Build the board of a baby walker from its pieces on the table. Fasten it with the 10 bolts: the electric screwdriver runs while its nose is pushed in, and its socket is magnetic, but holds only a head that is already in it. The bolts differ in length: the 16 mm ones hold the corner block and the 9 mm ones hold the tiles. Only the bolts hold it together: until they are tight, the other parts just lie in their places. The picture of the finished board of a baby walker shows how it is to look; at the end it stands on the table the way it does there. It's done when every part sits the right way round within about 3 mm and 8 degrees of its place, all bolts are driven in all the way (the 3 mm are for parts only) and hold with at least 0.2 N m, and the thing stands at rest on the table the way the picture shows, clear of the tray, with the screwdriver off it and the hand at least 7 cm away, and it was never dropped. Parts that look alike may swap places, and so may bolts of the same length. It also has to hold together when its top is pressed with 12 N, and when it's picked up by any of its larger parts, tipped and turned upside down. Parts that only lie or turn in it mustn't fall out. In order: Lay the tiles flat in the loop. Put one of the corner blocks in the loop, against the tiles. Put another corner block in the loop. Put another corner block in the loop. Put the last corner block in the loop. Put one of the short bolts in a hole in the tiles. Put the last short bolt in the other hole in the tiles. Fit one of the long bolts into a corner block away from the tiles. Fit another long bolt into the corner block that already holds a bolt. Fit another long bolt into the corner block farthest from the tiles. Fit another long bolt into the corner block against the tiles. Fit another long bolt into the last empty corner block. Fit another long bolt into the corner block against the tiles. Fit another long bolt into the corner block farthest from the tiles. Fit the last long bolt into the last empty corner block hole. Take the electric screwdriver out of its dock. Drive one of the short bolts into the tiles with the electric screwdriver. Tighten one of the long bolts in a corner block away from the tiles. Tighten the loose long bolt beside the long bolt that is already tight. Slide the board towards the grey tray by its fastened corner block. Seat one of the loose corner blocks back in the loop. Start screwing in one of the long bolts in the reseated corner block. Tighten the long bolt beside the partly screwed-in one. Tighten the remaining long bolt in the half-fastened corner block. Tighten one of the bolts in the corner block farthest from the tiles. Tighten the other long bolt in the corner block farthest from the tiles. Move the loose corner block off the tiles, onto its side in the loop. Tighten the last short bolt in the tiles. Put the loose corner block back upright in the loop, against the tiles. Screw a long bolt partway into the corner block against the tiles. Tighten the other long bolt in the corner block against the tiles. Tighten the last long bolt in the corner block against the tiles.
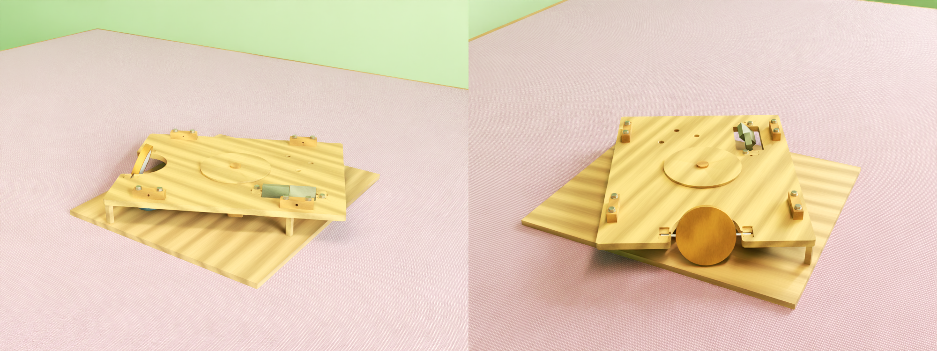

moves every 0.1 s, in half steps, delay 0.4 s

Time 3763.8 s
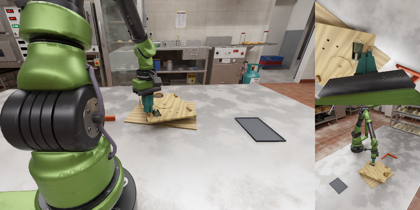C526 R485571375500600500417501444005e466458323

R498528496497530500500
R498528496497530500500
R498528496499530499500
R498528496499530499500
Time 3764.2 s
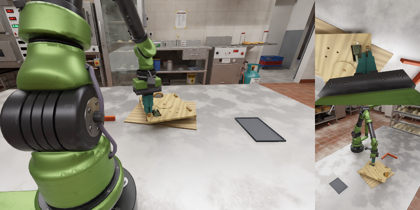C526 R485571375500600500409500460005e465458324

R500528494499530501500
R500528494499530501500
R500528494497530500500
R500528494499530499500
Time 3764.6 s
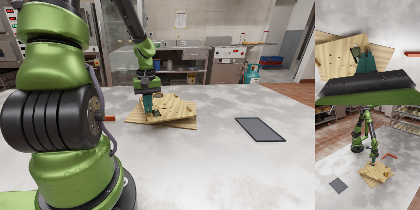C526 R485571375501600500402501482005e463459324

R500528494499530499500
R500528494497530500500
R500528494497532500500
R498526493497532500500
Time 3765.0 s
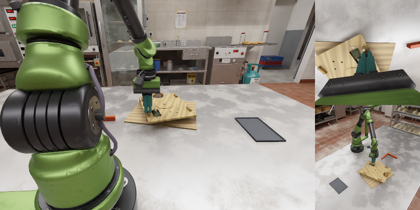C526 R485571375500600500400500503005e462459325

R500526492499528499500
R500526492497518500500
R500526492497508500500
hold
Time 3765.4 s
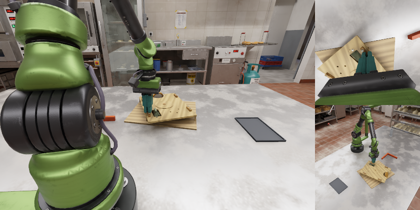C526 R485571375500600500403500524005e460459325

hold
hold
R498524493
R498520493
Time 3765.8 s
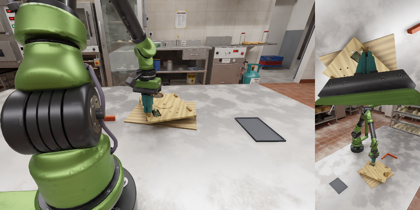C526 R485571375500600501406500533005e459459325

R500516494
R498512496
R500508497
R500504497
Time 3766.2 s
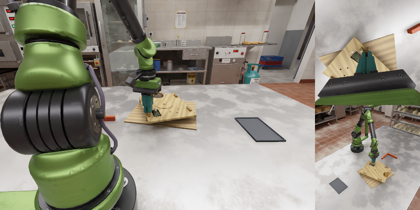C526 R485571375500600501406500533005e459459325

R501502499
hold
hold
hold
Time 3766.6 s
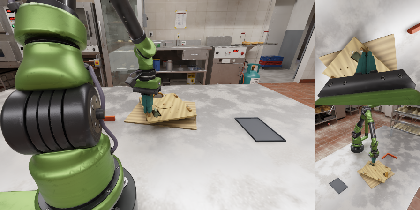C526 R485571375500600500406500533005e459459325

hold
hold
hold
R501500499500500500515
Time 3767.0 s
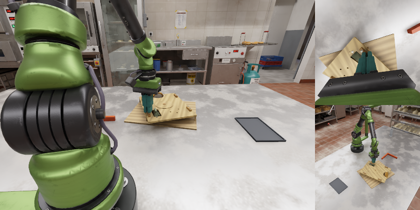C526 R485571375500600500406500533005e459459325

R501500499500500500506
hold
hold
hold
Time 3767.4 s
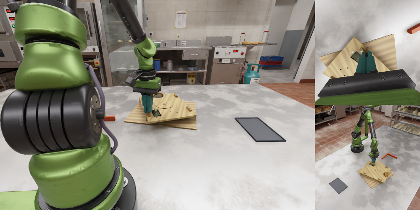C526 R485571375500600500406500533005e459459325

R500502500
hold
hold
hold
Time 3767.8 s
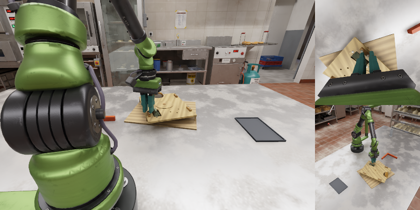C526 R485571375500600500406500533014e460459325

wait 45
R500496500
R500492500
R500488500500494500500
R501484499500484500500
R501484499500468500500
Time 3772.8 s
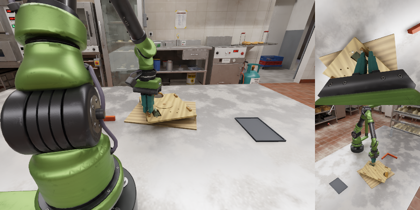C526 R485571375500600500406500533011e459459325

R501488499500456500500
R500494497500446500500
R503496497500440500500
R501498496499438501500
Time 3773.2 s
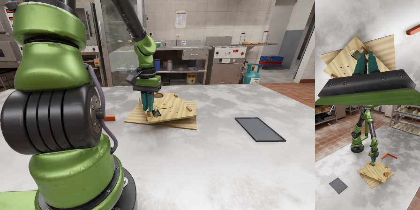C526 R485569375500600500404500528011e460458323

R501498496499438501500
R501498496500438500500
R501498496500440500500
R503500497500440500500
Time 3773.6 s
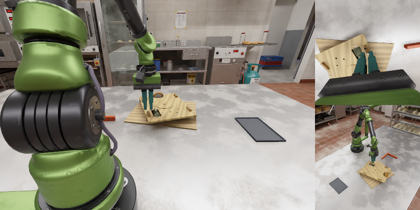C526 R486567374500600500400500491011e462457321

R503500497500438500500
R501500496500438500500
R501502496500438500500
R501502496500438500500
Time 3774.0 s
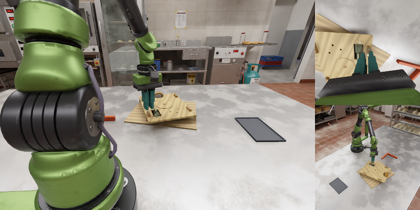C526 R486566373500600500415500448011e465457320

R503500497500438500500
R503498497500438500500
R503500497500438500500
R501500496500438500500e500498497
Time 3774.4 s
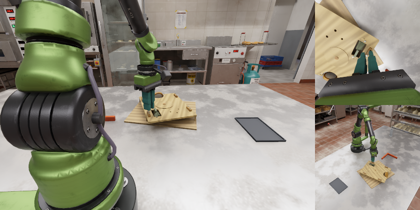C526 R486567372500600499447499415011e467456319

R504500496500438500500
R503500497500438500500
R503502497500438500500
R501502496500442500500
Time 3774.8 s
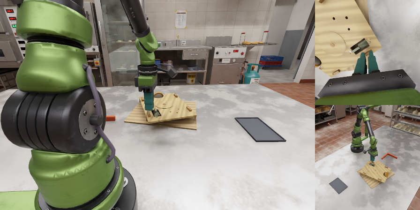C526 R487566372500600499490499401011e468456318

R501502496500448500500
R503502497500460500500
R501502499500474500500
R500500497500486500500
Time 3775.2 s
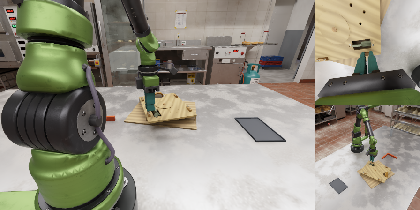C526 R487567371500600499535499406011e469456318

R499500499
R500500500
hold
hold
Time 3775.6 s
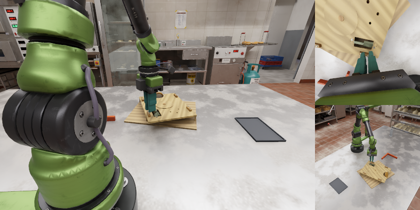C526 R487567370500600500561499421011e470456317

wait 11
R501502501
hold
R500504500
hold
hold
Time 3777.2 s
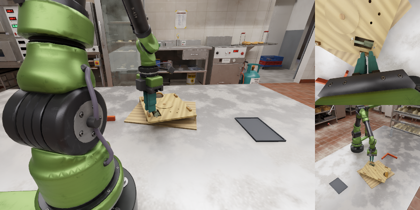C526 R487567370500600500563499422011e470456317

hold
hold
hold
hold
